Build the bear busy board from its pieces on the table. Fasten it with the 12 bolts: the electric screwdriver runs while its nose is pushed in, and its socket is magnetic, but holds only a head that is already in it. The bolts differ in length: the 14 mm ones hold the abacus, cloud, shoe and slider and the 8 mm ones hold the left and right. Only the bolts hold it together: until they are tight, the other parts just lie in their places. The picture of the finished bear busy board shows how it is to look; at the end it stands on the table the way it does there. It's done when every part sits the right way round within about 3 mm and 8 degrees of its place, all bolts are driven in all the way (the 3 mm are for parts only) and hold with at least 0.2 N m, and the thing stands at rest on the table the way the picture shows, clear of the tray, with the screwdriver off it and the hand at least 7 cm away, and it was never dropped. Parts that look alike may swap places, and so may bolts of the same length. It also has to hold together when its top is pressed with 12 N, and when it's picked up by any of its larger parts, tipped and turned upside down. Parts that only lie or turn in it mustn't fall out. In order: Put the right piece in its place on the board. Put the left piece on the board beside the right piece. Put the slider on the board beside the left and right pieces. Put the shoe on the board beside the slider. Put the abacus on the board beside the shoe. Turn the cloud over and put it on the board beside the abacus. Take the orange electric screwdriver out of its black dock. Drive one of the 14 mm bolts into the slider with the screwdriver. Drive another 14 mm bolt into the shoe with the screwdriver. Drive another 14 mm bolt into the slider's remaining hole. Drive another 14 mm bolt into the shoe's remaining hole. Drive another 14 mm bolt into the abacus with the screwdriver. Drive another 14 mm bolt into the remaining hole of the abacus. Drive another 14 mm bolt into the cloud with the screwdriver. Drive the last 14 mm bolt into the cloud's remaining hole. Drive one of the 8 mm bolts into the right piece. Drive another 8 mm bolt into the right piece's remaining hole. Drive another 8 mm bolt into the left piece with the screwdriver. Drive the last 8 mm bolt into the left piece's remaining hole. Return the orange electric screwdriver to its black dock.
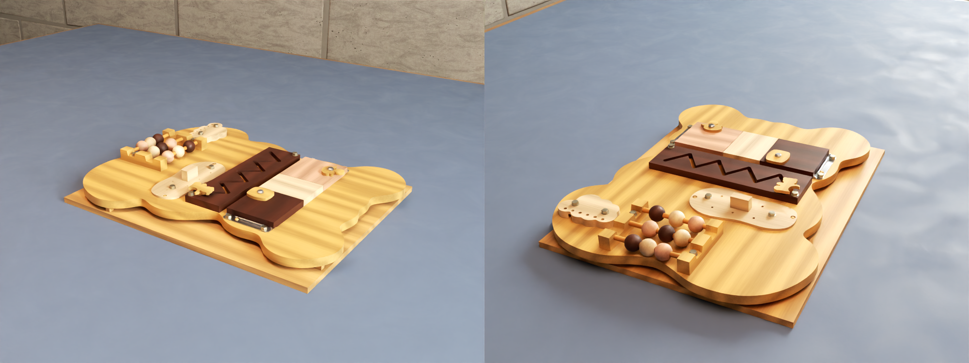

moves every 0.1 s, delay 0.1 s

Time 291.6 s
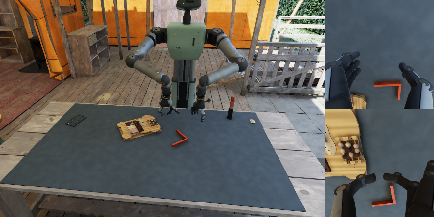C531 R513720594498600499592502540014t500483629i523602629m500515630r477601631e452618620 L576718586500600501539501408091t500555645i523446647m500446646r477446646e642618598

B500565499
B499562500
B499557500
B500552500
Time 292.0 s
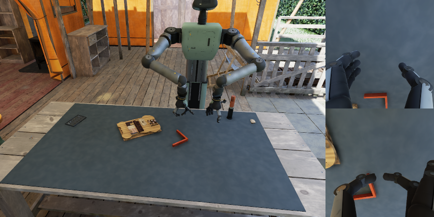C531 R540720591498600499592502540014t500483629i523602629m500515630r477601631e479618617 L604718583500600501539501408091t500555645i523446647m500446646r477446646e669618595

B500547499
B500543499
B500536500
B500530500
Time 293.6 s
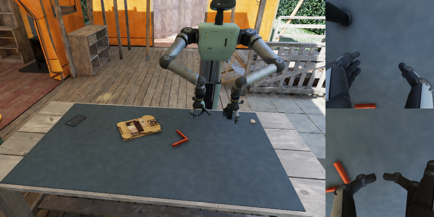C531 R566720588498600499592502540014t500483629i523602629m500515630r477601631e505618614 L629718580500600501539501408091t500555645i523446647m500446646r477446646e695618592

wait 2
Lt500501500i500499500r500499500
Lt500505501i500489499m500496501r500492500
Lt500512502i500472495m500489501r500477497
Lt500515501i500461489m500483500r500465491
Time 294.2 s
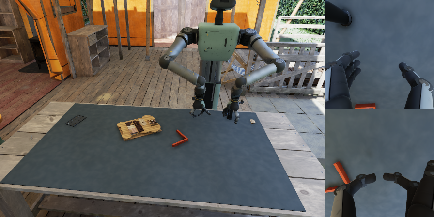C531 R566720588498600499592502540014t500483629i523602629m500515630r477601631e505618614 L629718580500600501539501408096t500558645i523441647m500444647r477442646e695618592

Lt500514500i500466487m500484499r500466488
Li500478488m500490499r500471485
Lt500507499i500489492
Li500493494
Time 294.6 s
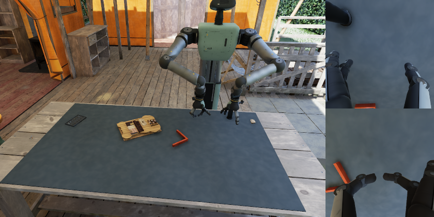C531 R566720588498600499592502540014t500483629i523602629m500515630r477601631e505618614 L629718580500600501539501408126t500572646i523403634m500426646r477402633e695618592

hold
hold
hold
hold
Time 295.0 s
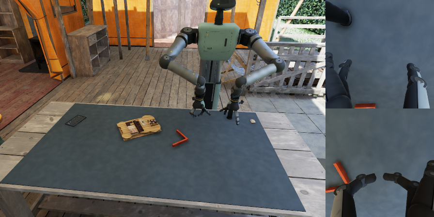C531 R566720588498600499592502540014t500483629i523602629m500515630r477601631e505618614 L629718580500600501539501408126t500576645i523398629m500426646r477397629e695618592

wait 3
L502499500500501500500
L507497498500505500500
L514495495500511500500t500497500m500504500
L524494492500519500500t500493500m500507500
L533493492500527500500t500490500m500510500
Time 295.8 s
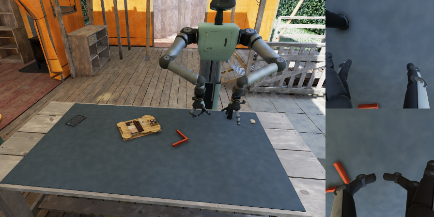C531 R566720588498600499592502540014t500483629i523602629m500515630r477601631e505618614 L634716578500600501527501404126t500574645i523398629m500428646r477397629e700615593

L541493493500535500500t500489500m500510500
L545494496500540500500t500490499m500511500
L546496501500542499500t500492499m500511500
L545498507500543499500t500494499m500512500
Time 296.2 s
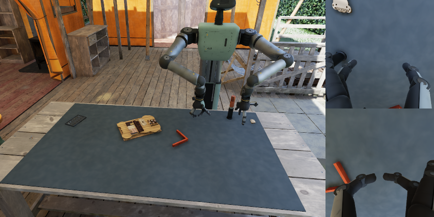C531 R566720588498600499592502540014t500483629i523602629m500515630r477601631e505618614 L652714575501600501472501404104t500562645i523398629m500441647r477397629e715608599

L541500514500543500500t500494500m500512500e529486519
L539502521501544500500t500493500m500512498
L535504526501544499500t500492500m500512493
L531506531501543499500t500491500m500512489
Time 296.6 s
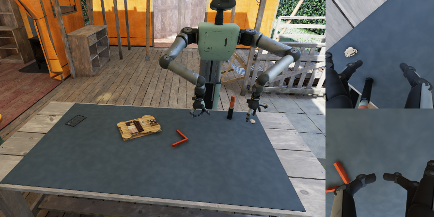C531 R566720588498600499592502540014t500483629i523602629m500515630r477601631e505618614 L670715581502600500419502442083t500556645i523398629m500455646r477397629e728603608

L529509535500542499500t500491500m500511486
L525511537500539499500t500491497m500504493
L520511534501533499500t500491494m500503495
L514508528501526500500t500491491m500503498
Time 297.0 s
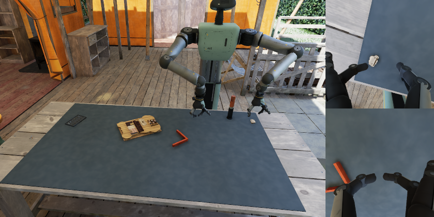C531 R566720588498600499592502540014t500483629i523602629m500515630r477601631e505618614 L683719596503600500400503499061t500546644i523398629m500467633r477397629e737603620

L508505521501518500500t500490488m500503498
L504503513500510500500t500490489
L501501506500504500500t500492496i500501501m500506497
Lt500490499i500504504m500517493r500503503
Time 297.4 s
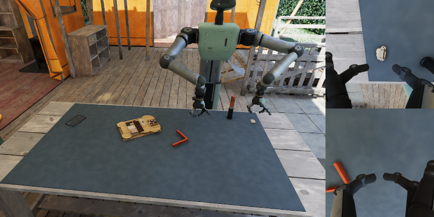C531 R566720588498600499592502540014t500483629i523602629m500515630r477601631e505618614 L687722604503600500403503522046t500534632i523398629m500470631r477397629e740603624

Lt500485497i500506505m500525487r500506505
Lt500486494i500506505m500520490r500508506
Lt500505498i500497497m500487505r500498498
Lm500479510
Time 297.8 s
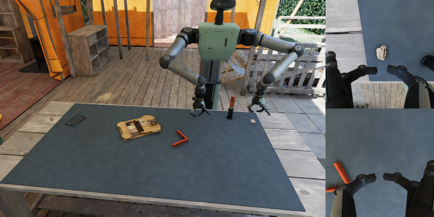C531 R566720588498600499592502540014t500483629i523602629m500515630r477601631e505618614 L686722604503600500403503523010t500520628i523403634m500492620r477404635e740603624

hold
hold
hold
Lt500501500
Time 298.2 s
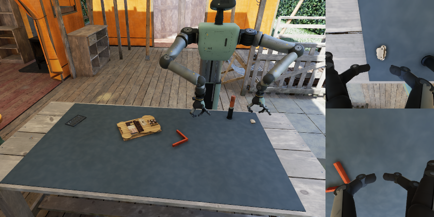C531 R566720588498600499592502540014t500483629i523602629m500515630r477601631e505618614 L686722604503600500403503523042t500531629i523398629m500471631r477398630e740603624

hold
hold
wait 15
L499502501
L499506502e496501494
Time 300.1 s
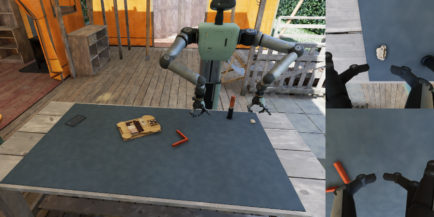C531 R566720588498600499592502540014t500483629i523602629m500515630r477601631e505618614 L686722604503600500403503523044t500532629i523397629m500470631r477398630e740603623

L499513504
L499521503
L498526504
L498525503499500499500
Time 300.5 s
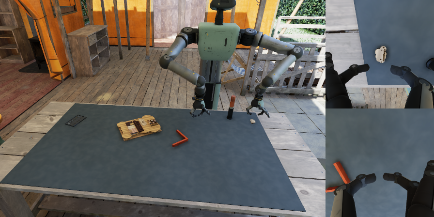C531 R566720588498600499592502540014t500483629i523602629m500515630r477601631e505618614 L686731605503600500403503523044t500532629i523397629m500470631r477398630e737607621

L499522503
L499518503
L499513502
L500507502
